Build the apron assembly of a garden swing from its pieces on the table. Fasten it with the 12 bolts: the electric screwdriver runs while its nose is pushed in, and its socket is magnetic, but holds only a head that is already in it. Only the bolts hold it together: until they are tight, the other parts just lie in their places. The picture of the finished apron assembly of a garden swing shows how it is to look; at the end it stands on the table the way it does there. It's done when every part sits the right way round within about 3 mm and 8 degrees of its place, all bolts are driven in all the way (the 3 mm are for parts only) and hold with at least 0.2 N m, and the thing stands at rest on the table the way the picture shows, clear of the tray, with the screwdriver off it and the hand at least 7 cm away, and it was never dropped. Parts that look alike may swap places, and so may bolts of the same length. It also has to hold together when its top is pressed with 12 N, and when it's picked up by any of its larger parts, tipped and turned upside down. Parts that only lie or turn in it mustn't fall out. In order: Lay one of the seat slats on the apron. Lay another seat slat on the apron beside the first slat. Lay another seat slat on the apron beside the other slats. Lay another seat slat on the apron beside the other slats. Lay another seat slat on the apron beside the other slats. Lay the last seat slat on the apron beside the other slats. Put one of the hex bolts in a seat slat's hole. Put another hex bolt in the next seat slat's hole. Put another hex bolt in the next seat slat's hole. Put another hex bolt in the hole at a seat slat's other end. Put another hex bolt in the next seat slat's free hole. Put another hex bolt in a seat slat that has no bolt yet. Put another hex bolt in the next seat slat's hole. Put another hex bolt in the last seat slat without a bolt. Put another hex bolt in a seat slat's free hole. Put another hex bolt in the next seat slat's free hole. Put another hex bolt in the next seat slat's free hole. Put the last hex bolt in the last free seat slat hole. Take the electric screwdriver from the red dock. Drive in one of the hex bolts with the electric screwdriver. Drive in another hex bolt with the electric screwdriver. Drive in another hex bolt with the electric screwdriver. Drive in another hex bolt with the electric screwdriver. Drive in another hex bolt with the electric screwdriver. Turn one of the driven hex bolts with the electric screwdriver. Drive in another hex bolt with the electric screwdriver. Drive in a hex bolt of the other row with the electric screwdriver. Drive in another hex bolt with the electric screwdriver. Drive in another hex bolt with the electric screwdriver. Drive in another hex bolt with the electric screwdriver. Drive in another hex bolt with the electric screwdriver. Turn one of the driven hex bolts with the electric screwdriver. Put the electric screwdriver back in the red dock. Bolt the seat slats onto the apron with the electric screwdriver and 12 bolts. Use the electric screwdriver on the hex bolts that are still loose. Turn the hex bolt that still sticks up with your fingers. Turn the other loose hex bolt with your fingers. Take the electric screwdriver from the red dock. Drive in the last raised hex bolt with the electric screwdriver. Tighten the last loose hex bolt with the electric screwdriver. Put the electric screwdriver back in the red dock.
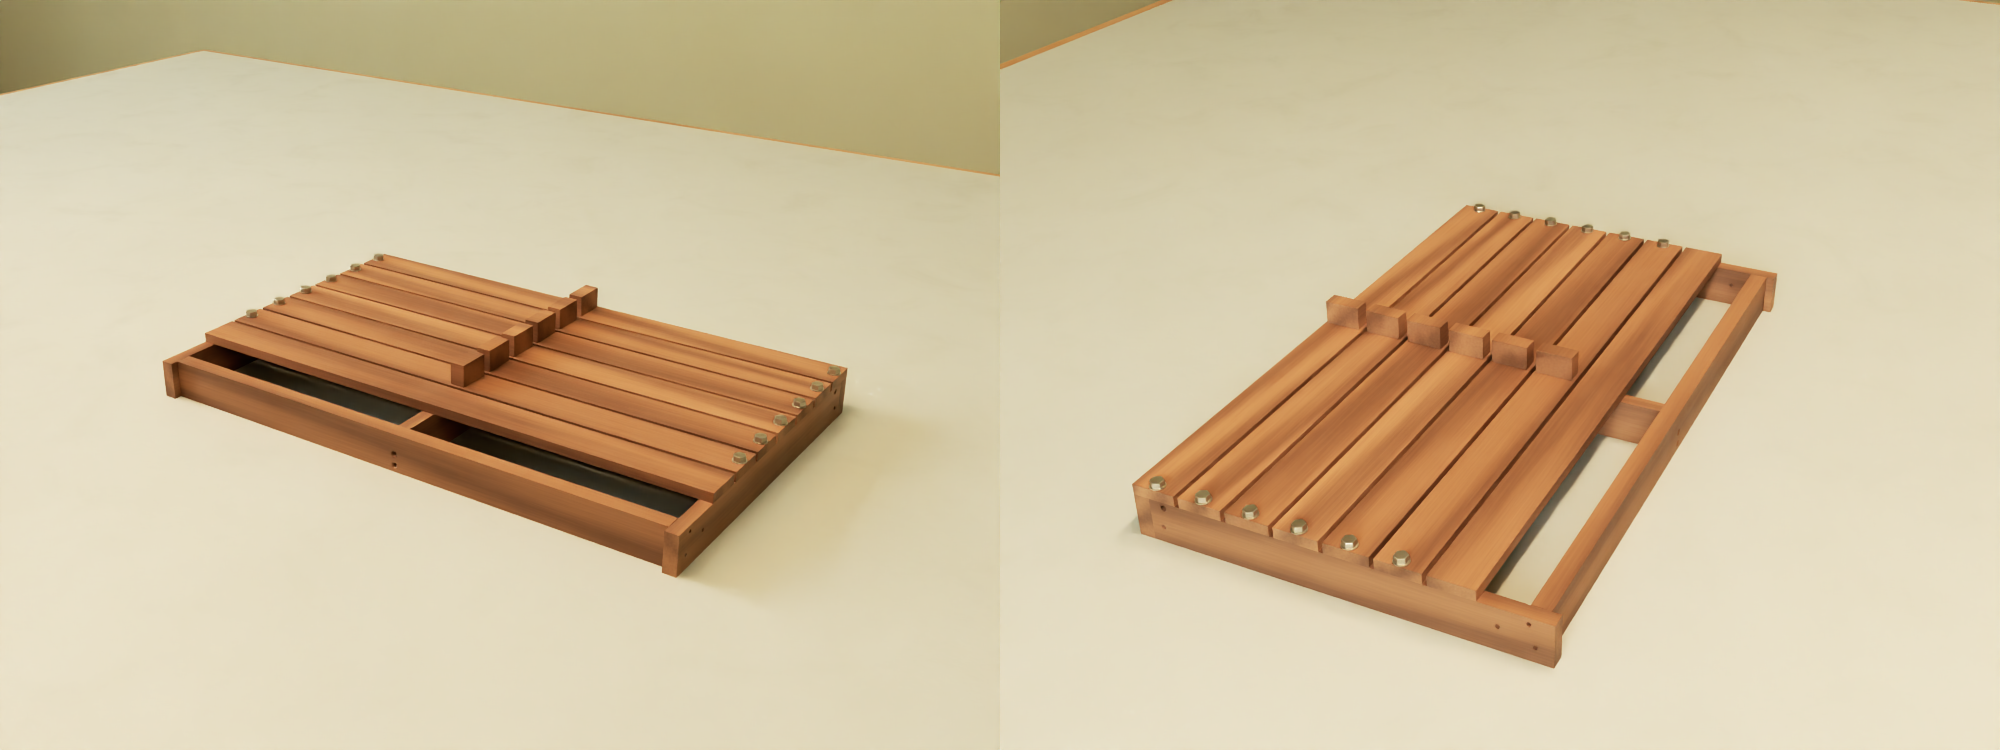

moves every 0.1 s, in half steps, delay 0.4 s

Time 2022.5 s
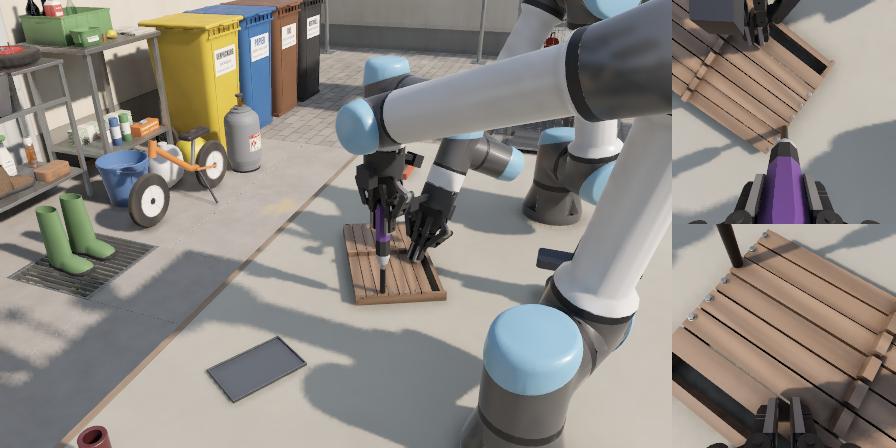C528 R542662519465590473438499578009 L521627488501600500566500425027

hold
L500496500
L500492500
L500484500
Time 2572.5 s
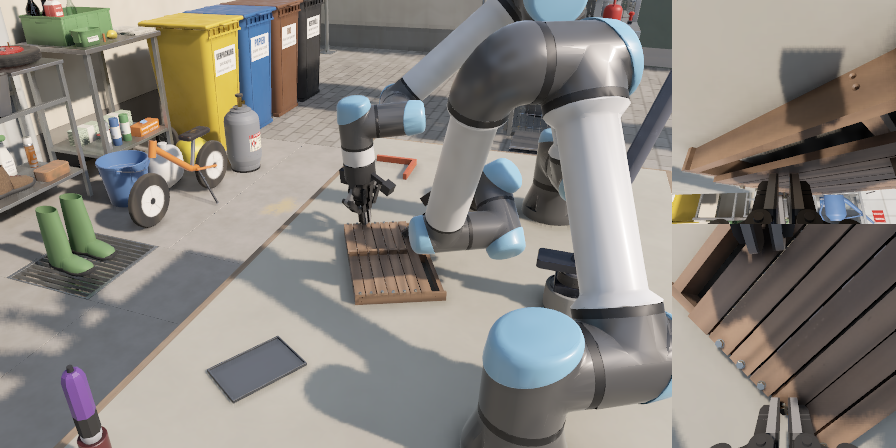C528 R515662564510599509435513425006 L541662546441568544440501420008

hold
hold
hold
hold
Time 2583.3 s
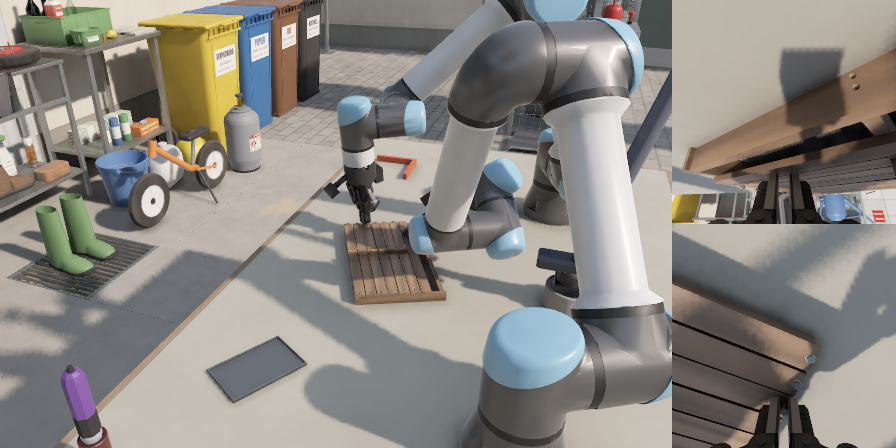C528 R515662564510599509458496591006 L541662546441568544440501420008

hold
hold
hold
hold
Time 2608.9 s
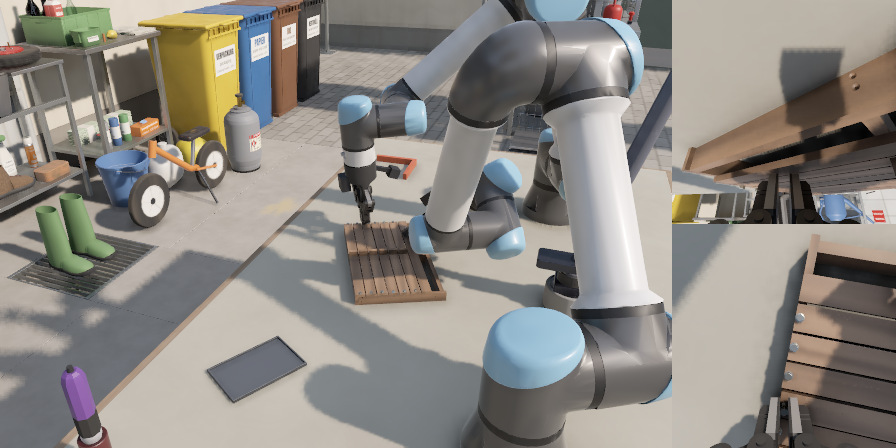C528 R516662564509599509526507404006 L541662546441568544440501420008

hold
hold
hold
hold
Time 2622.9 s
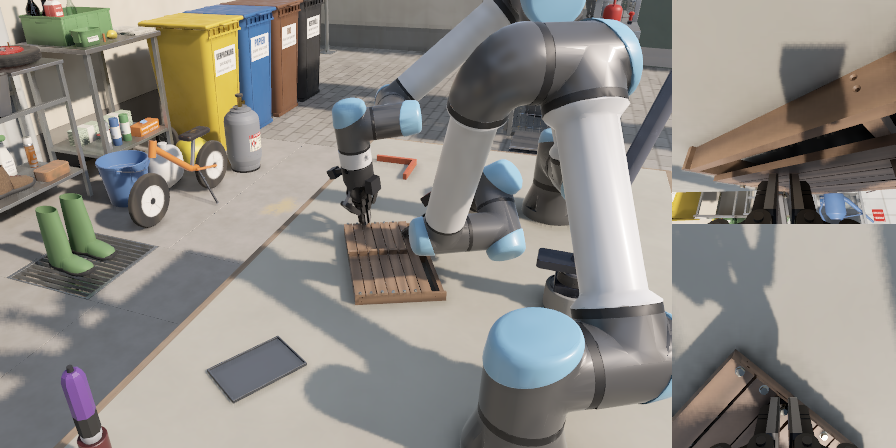C528 R515662564514598513566481573006 L541662546441567545440501420008

hold
hold
hold
hold
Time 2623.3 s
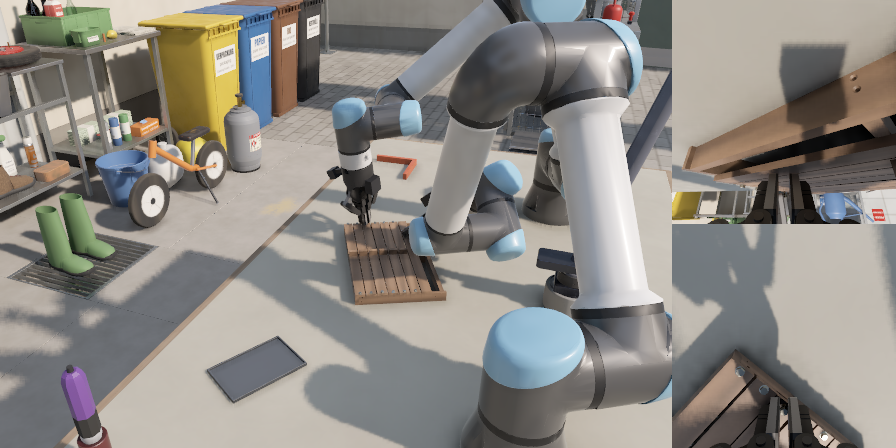C528 R515662564514598513566481573006 L541662546441567545440501420008

hold
hold
hold
hold
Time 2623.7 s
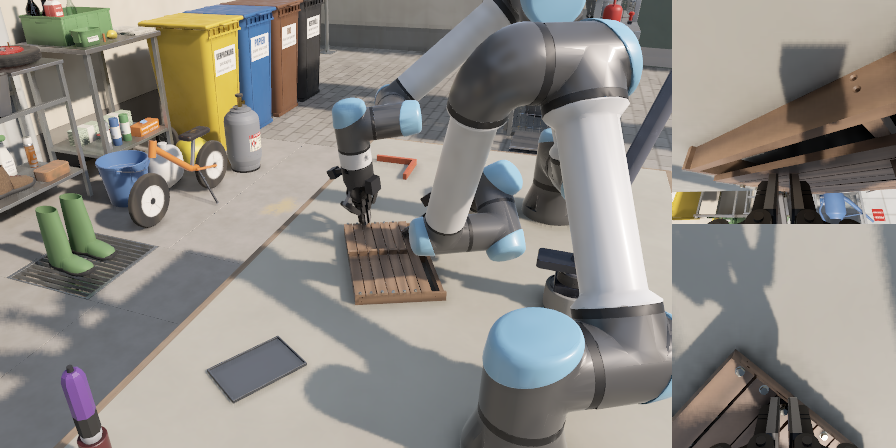C528 R515662564514598513566481573006 L541662546441567545440501420008

hold
hold
hold
hold
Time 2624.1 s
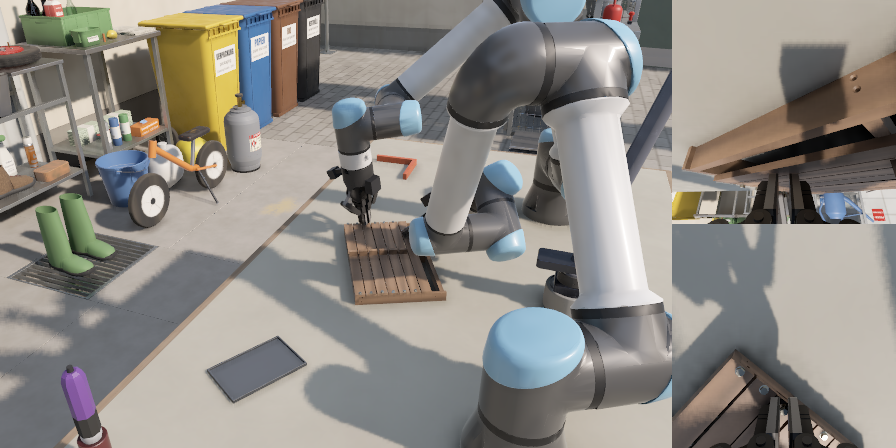C528 R515662564514598513566481573006 L541662546441567545440501420008

hold
hold
hold
hold
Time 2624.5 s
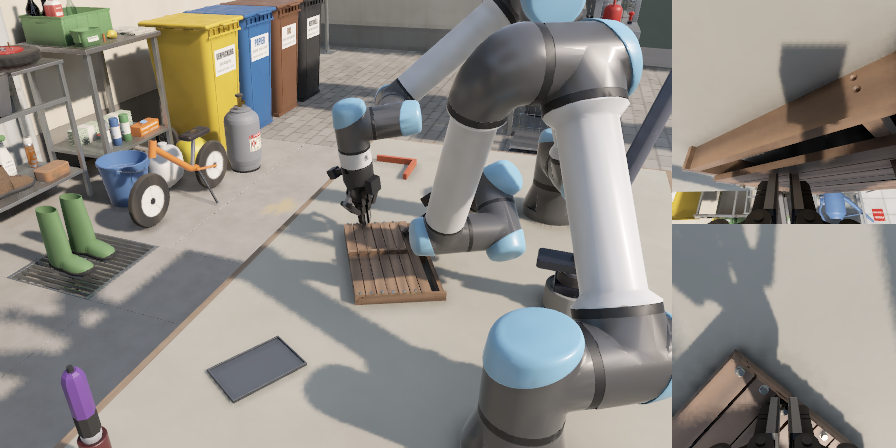C528 R515662564514598513566481573006 L541662546441567545440501420008

hold
hold
hold
hold
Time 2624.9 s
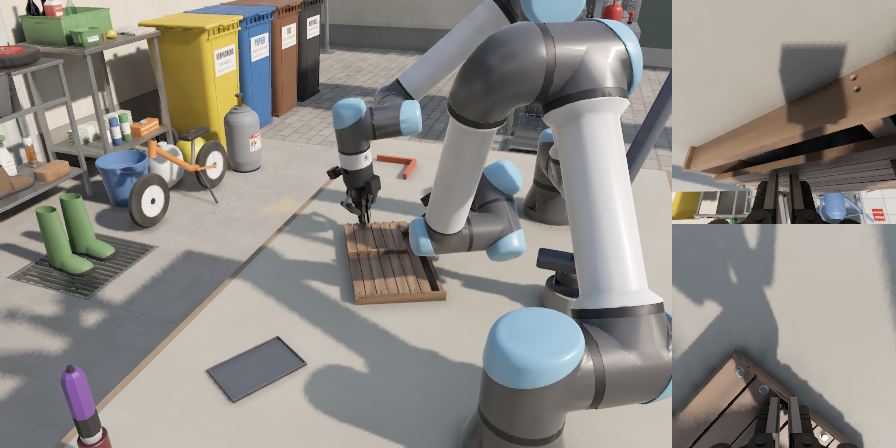C528 R515662564514598513566481573006 L541662546441567545440501420008

hold
hold
hold
hold
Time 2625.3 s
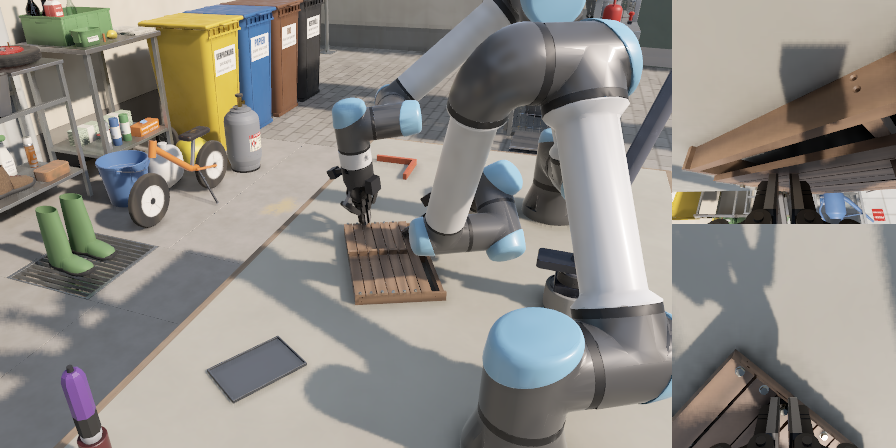C528 R515662564514598513566481573006 L541662546441567545440501420008

hold
hold
hold
hold
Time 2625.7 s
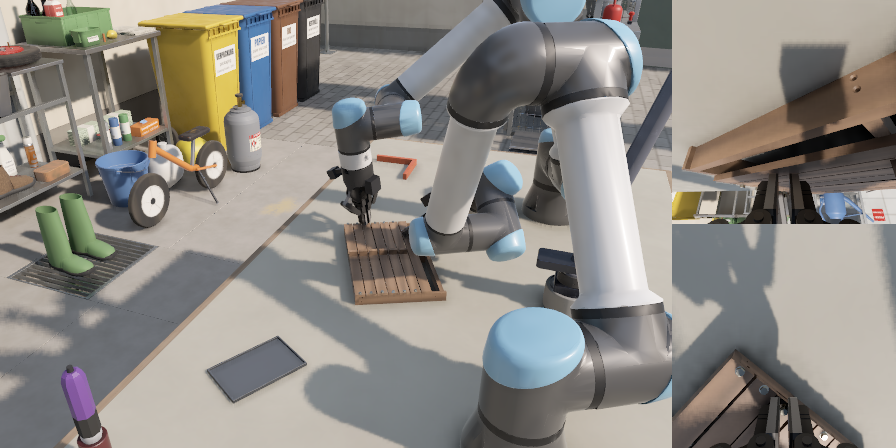C528 R515662564514598513566481573006 L541662546441567545440501420008

hold
hold
hold
hold
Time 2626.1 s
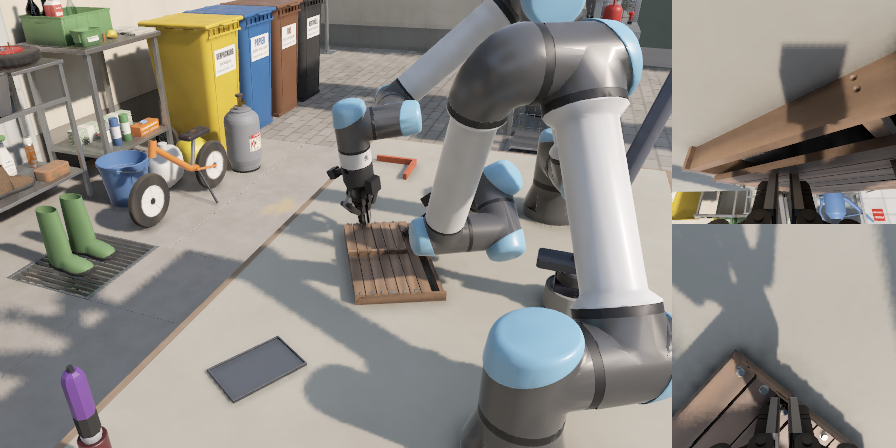C528 R515662564514598513566481573006 L541662546441567545440501420008

hold
hold
hold
hold
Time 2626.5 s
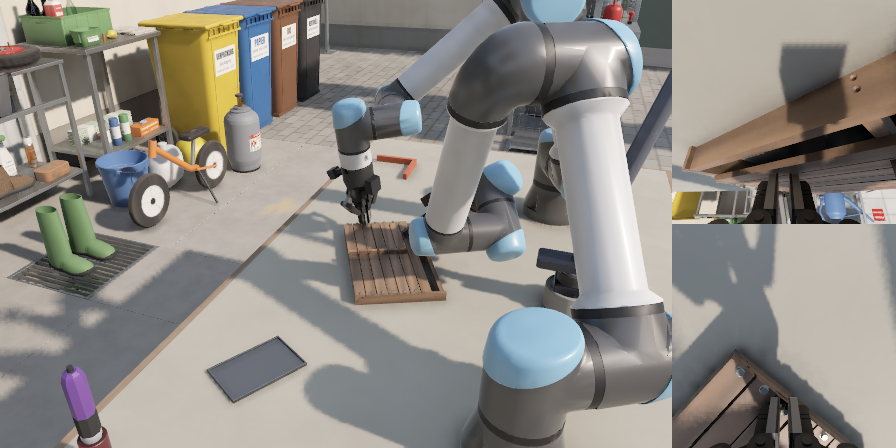C528 R515662564514598513566481573006 L541662546441567545440501420008

hold
hold
hold
hold
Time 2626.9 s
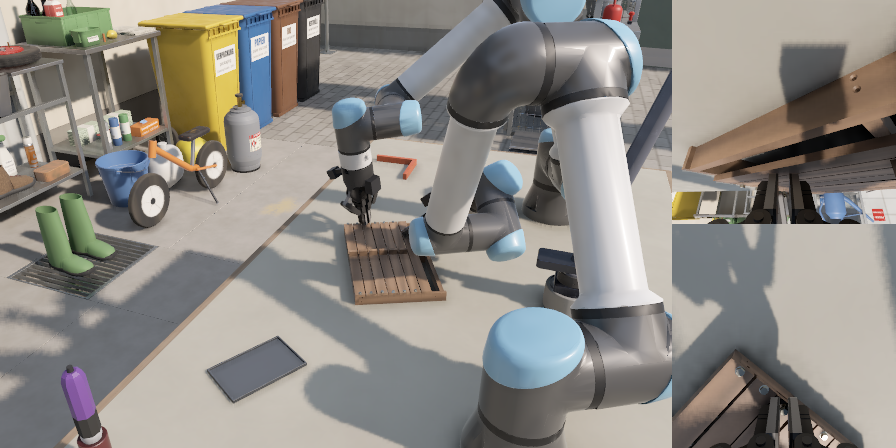C528 R515662564514598513566481573006 L541662546441567545440501420008

hold
hold
hold
hold
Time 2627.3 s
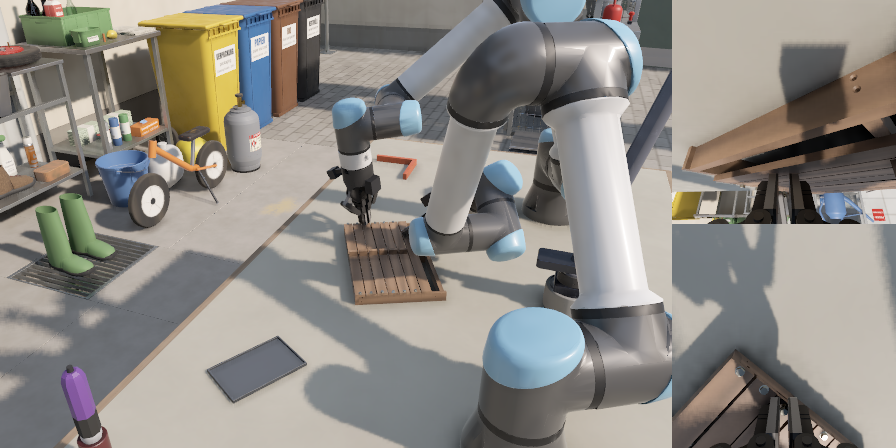C528 R515662564514598513566481573006 L541662546441567545440501420008

hold
hold
hold
hold
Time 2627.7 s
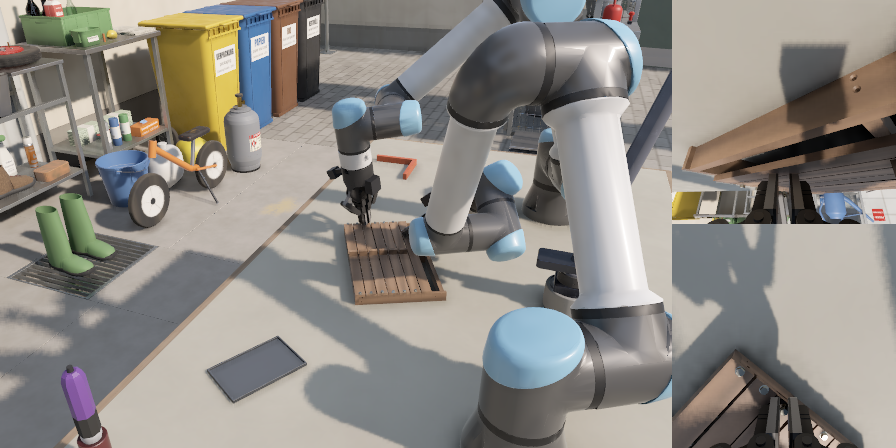C528 R515662564514598513566481573006 L541662546441567545440501420008

hold
hold
hold
hold
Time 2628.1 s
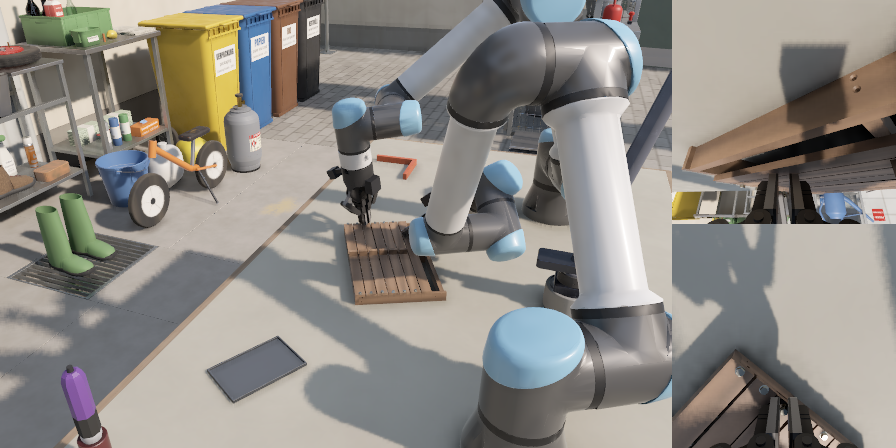C528 R515662564514598513566481573006 L541662546441567545440501420008

hold
hold
hold
hold
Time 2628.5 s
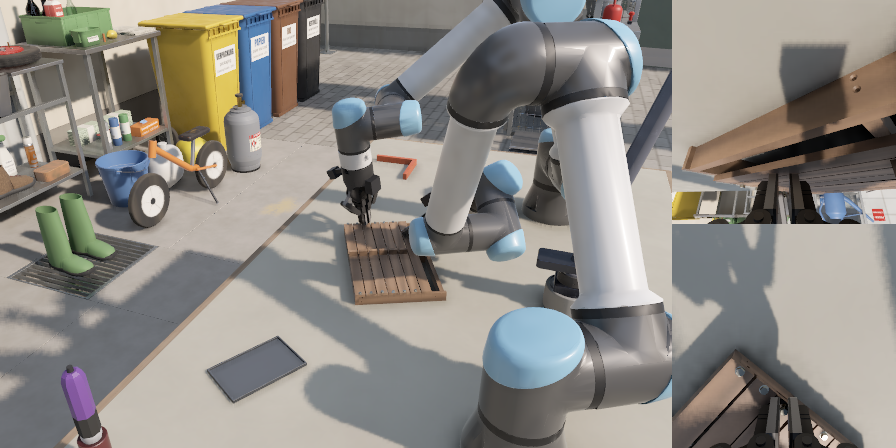C528 R515662564514598513566481573006 L541662546441567545440501420008

hold
hold
hold
hold
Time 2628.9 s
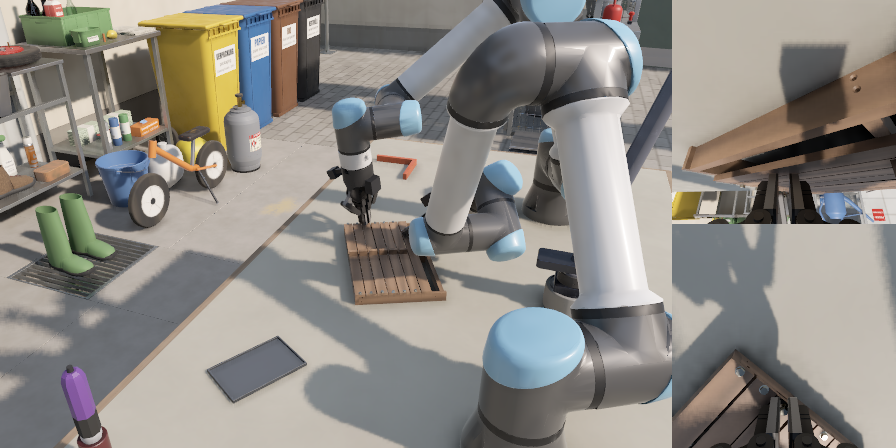C528 R515662564514598513566481573006 L541662546441567545440501420008

hold
hold
R503504501
R504504503
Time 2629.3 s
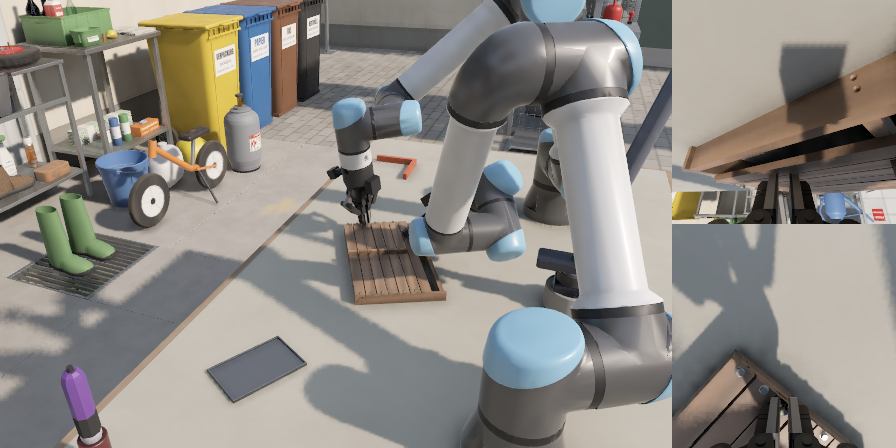C528 R515662564514598513566481573006 L541662546441567545440501420008

R505506504
hold
hold
hold
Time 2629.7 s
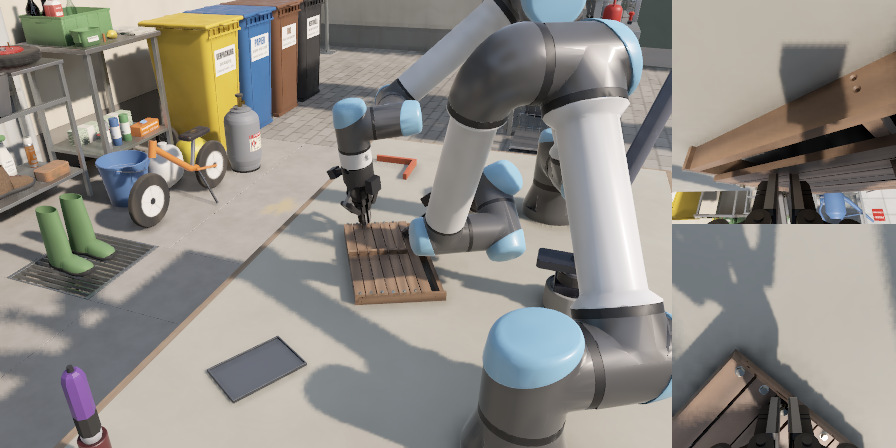C528 R515662564513598513566482573006 L541662546441567545440501420008

hold
hold
hold
hold
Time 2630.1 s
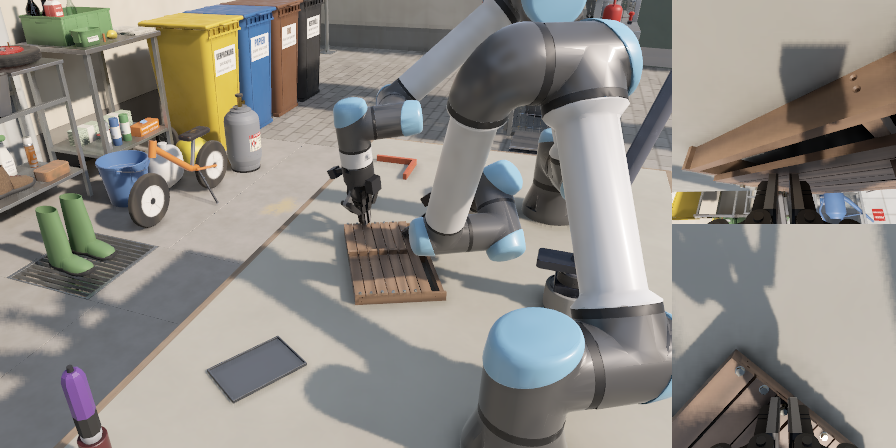C528 R515662564513598512566482573006 L541662546441567545440501420008

hold
hold
hold
hold
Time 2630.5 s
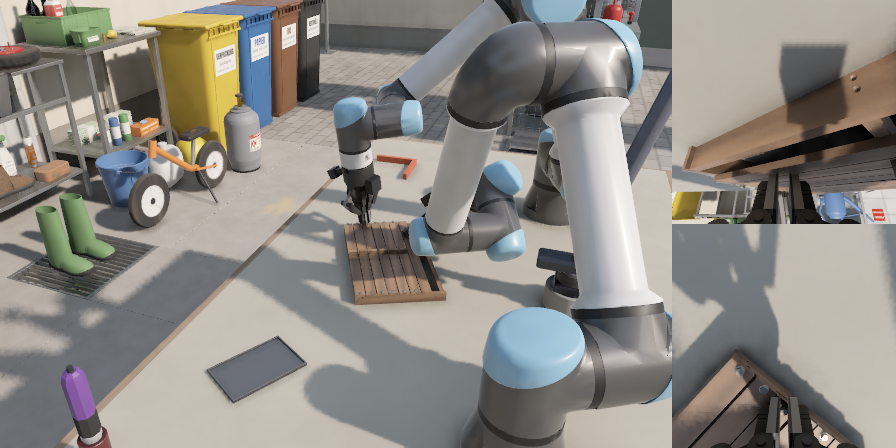C528 R515662564513598512566482573006 L541662546441567545440501420008

hold
hold
hold
hold
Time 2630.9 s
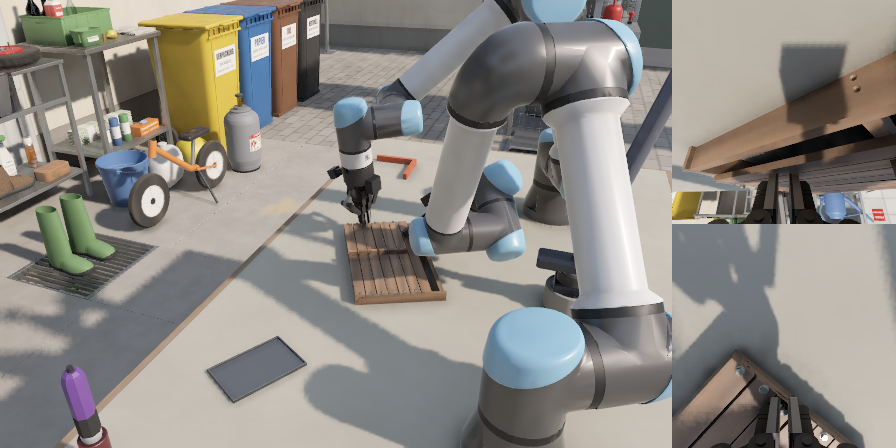C528 R515662564513598512566482573006 L541662546441567545440501420008

hold
hold
hold
hold
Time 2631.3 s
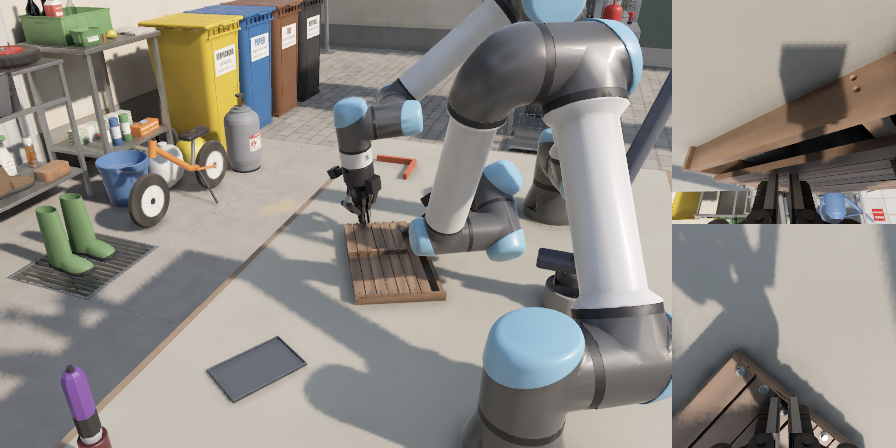C528 R515662564513598512566482573006 L541662546441567545440501420008

hold
hold
hold
hold
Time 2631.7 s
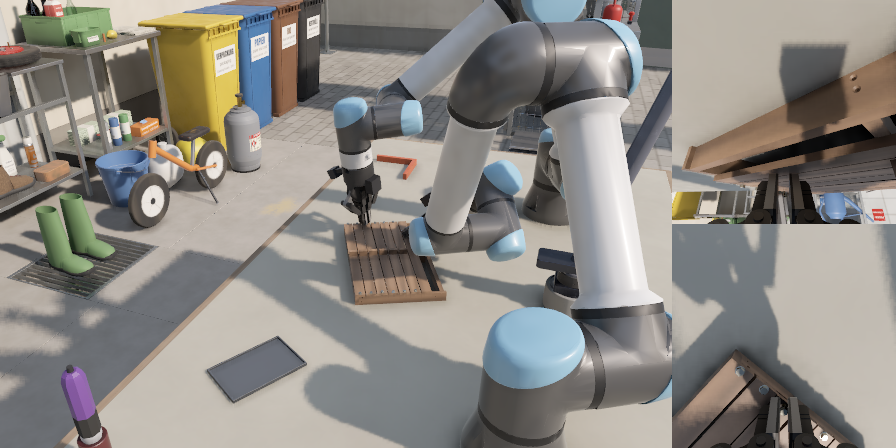C528 R515662564513598512566482573006 L541662546441567545440501420008

hold
hold
hold
hold
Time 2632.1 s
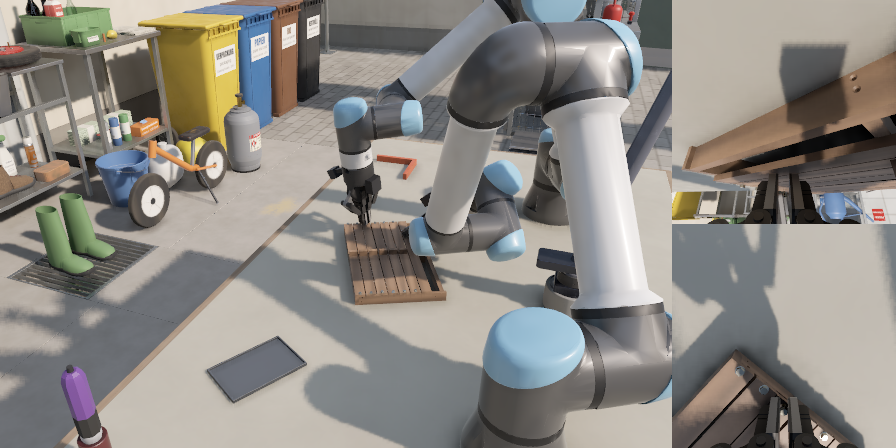C528 R515662564513598512566482573006 L541662546441567545440501420008

hold
R506506503
R507506505
R508508507
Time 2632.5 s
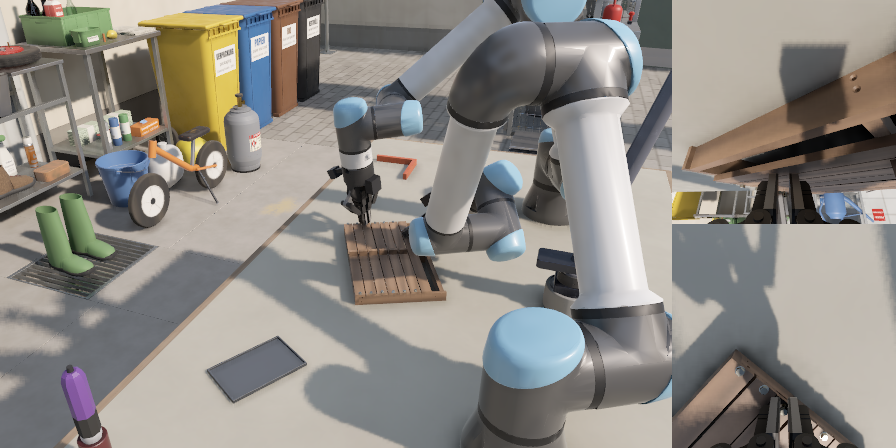C528 R515662564513598512566482573006 L541662546441567545440501420008

hold
hold
hold
hold
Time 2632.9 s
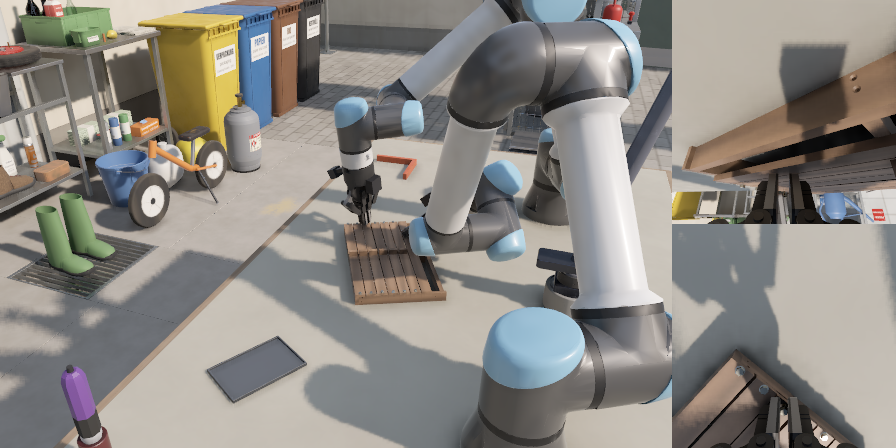C528 R515662564512599512566483573006 L541662546441567545440501420008

hold
R508508507
hold
hold
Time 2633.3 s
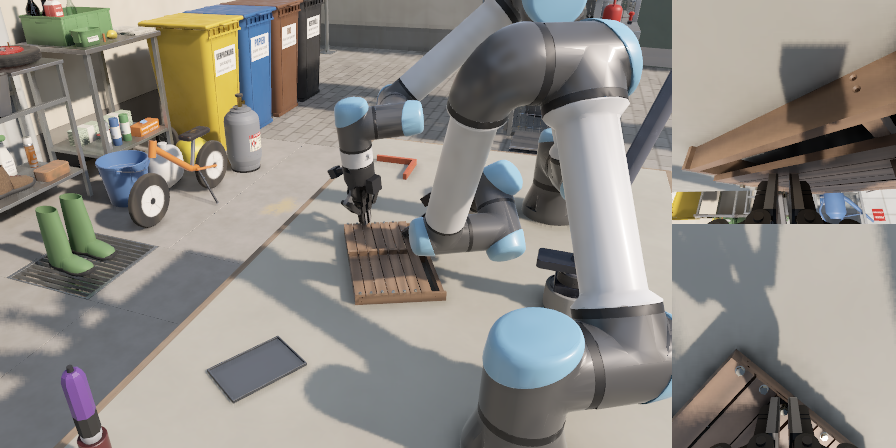C528 R515662564512599512566483573006 L541662546441567545440501420008

hold
hold
hold
hold
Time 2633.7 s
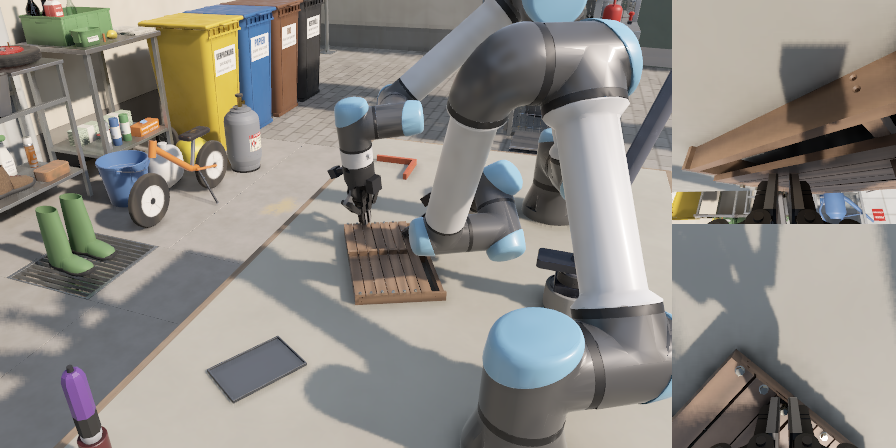C528 R515662564512599512566483573006 L541662546441567545440501420008

hold
hold
hold
hold
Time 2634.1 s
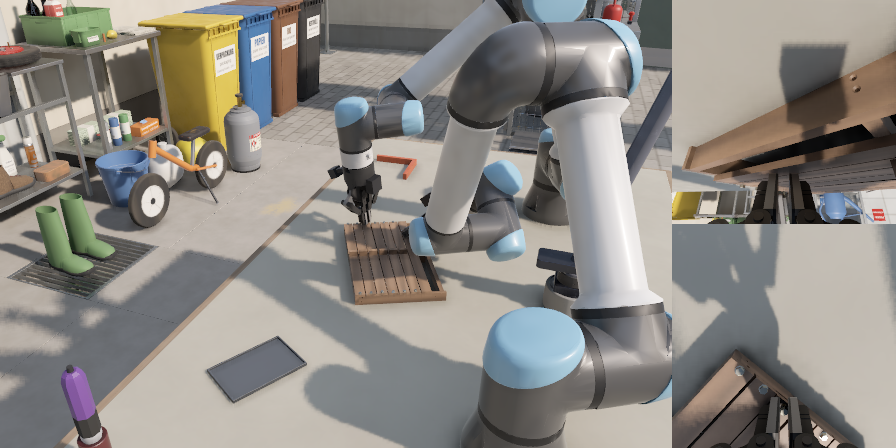C528 R516662564512599512566483573006 L541662546441567545440501420008

hold
hold
hold
hold
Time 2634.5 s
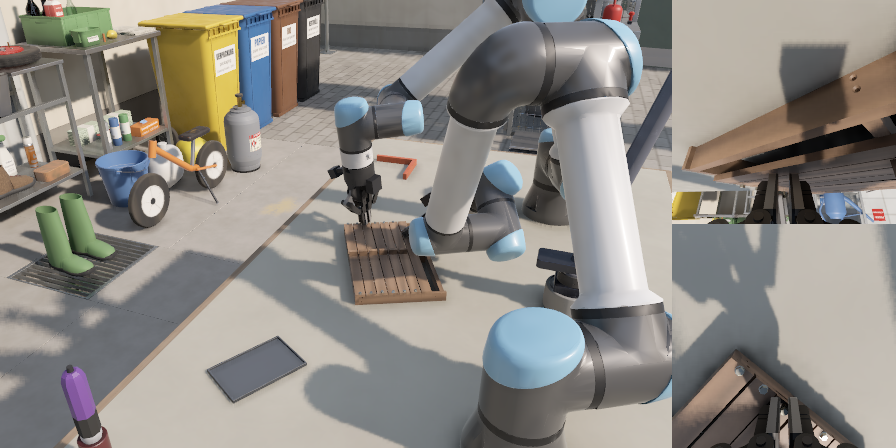C528 R516662564512599512566483573006 L541662546441567545440501420008

hold
hold
hold
hold
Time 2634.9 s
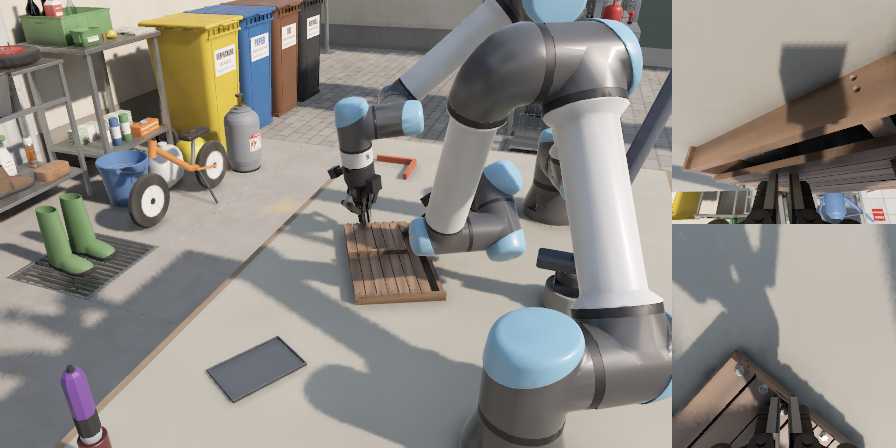C528 R516662564512599512566483573006 L541662546441567545440501420008

hold
hold
hold
hold
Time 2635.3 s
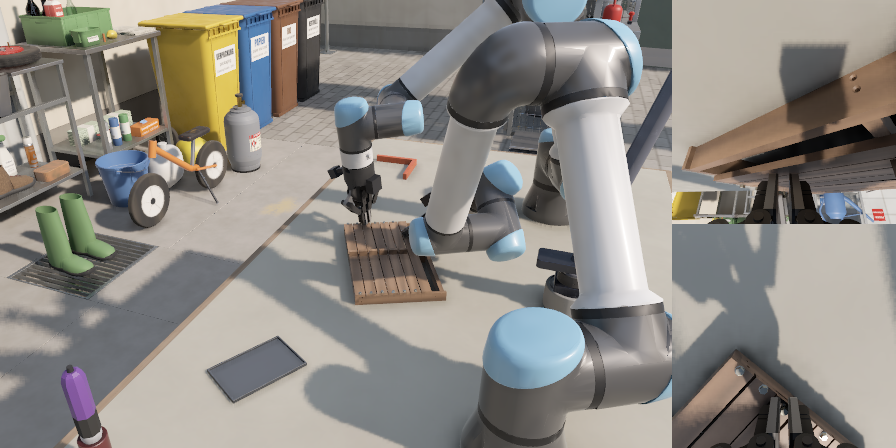C528 R516662564512599512566483573006 L541662546441567545440501420008

hold
hold
hold
hold
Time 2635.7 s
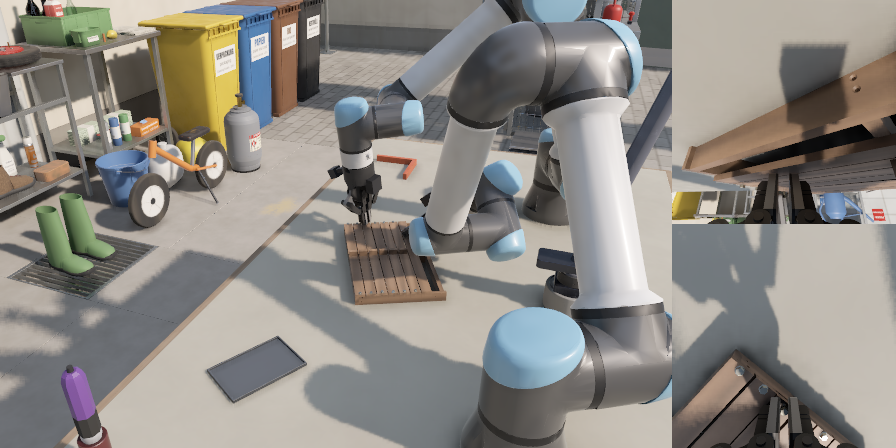C528 R516662564512599512566483573006 L541662546441567545440501420008

hold
hold
hold
hold
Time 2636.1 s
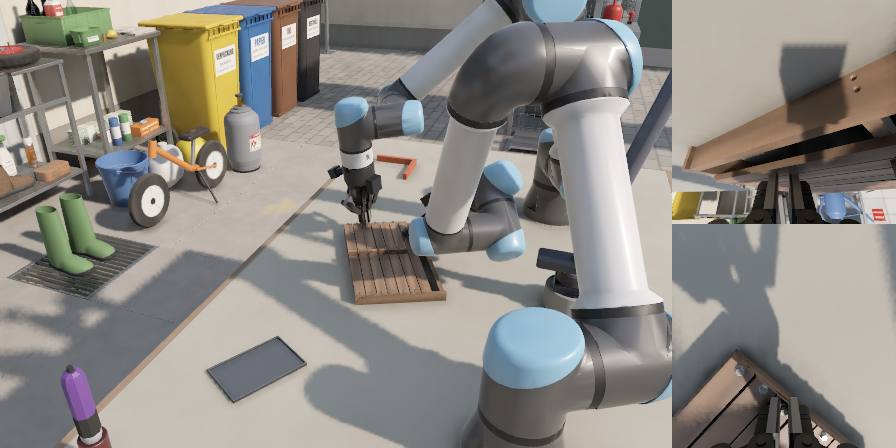C528 R516662564512599512566483573006 L541662546441567545440501420008

hold
hold
hold
hold
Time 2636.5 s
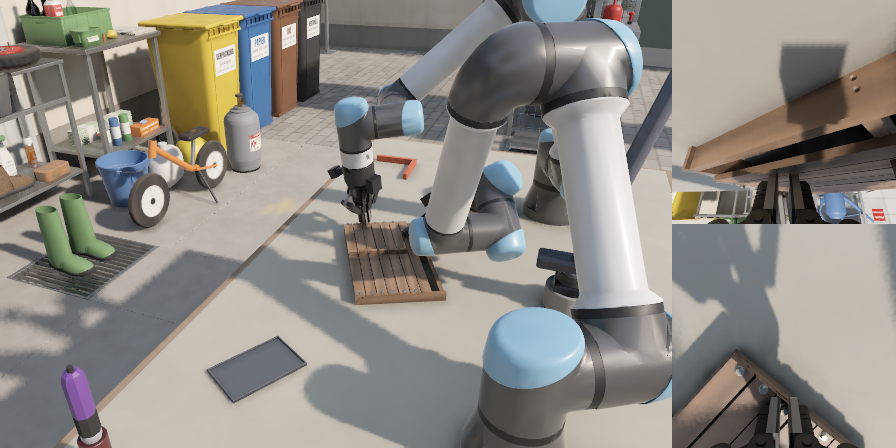C528 R516662564512599512566483573006 L541662546441567545440501420008

hold
hold
hold
hold
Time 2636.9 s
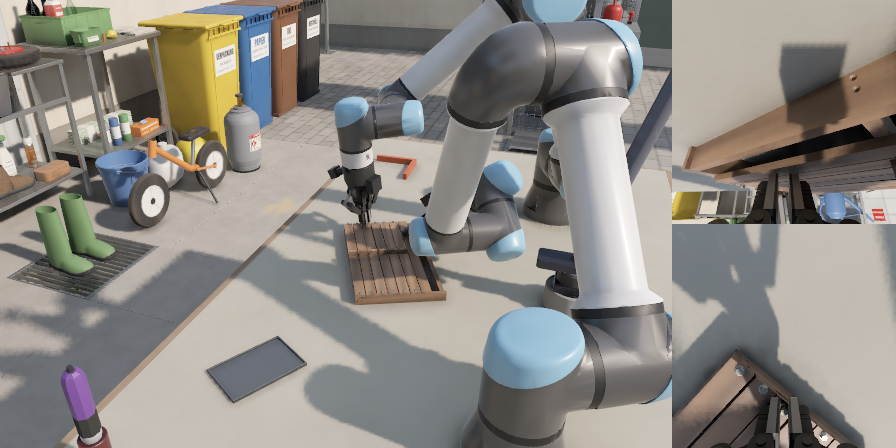C528 R516662564512599512566483573006 L541662546441567545440501420008

hold
hold
R508508507
hold
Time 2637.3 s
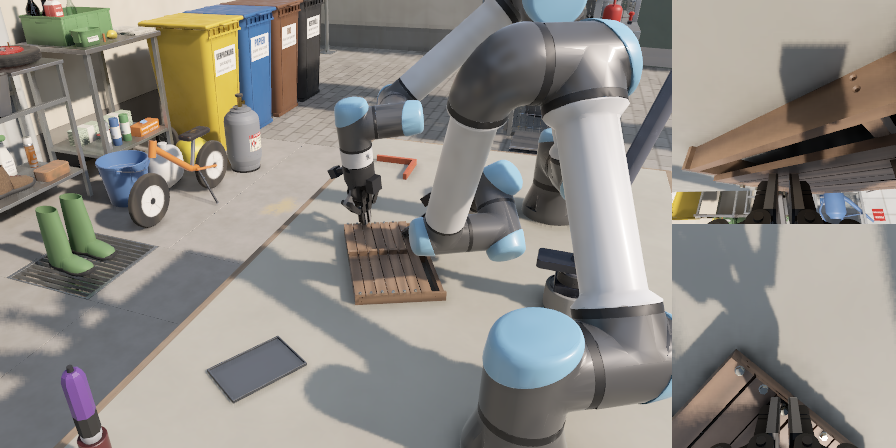C528 R516662564512599512566483573006 L541662546441567545440501420008

hold
hold
hold
hold
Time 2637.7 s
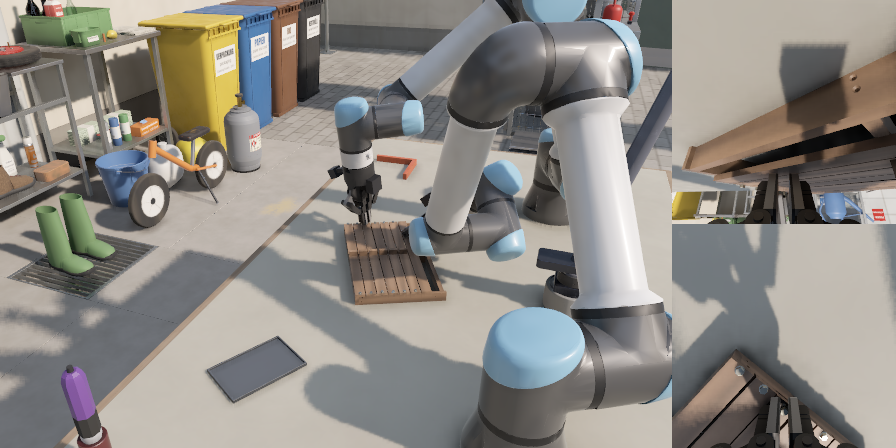C528 R516662564512599512566483573006 L541662546441567545440501420008

hold
hold
hold
hold
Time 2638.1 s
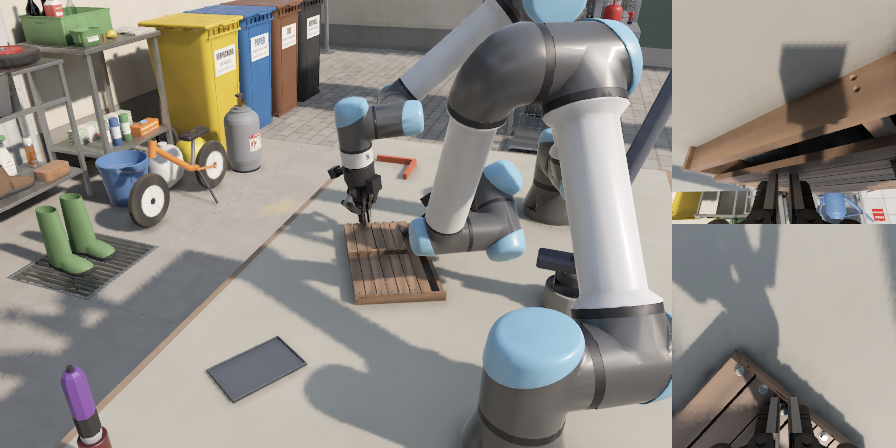C528 R516662564512599512566483573006 L541662546441567545440501420008

hold
hold
hold
hold
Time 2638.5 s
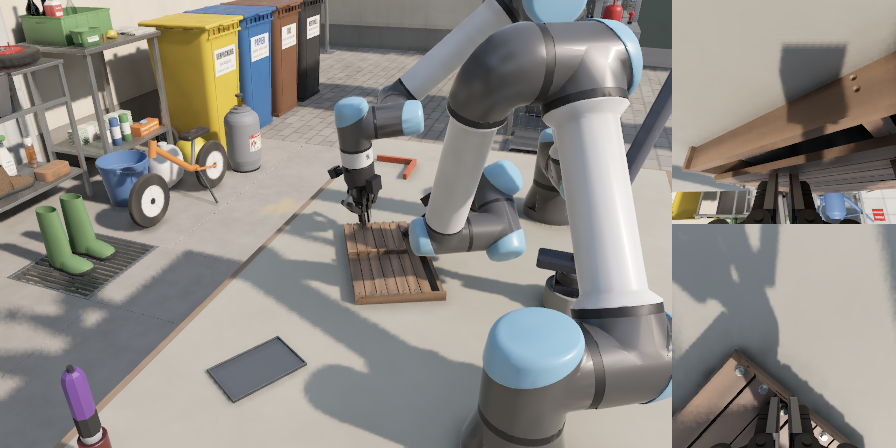C528 R516662564512599512566483573006 L541662546441567545440501420008

hold
hold
hold
hold
